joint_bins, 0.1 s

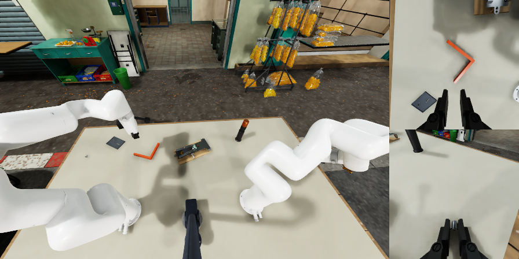R joints -58 47 -24 95 59 86 -151, 325 -767 27, 59 52 -62, 66 -75 0, 14. L joints 51 -25 -44 139 -20 61 -54, 429 310 202, 0 0 -100, -96 -29 0, 21. Camera -83 -6 805, 65 -5 -76, -8 -100 0

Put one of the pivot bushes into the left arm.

128 128 128 128 128 128 128 27 128 128 128 128 128 128 128 60
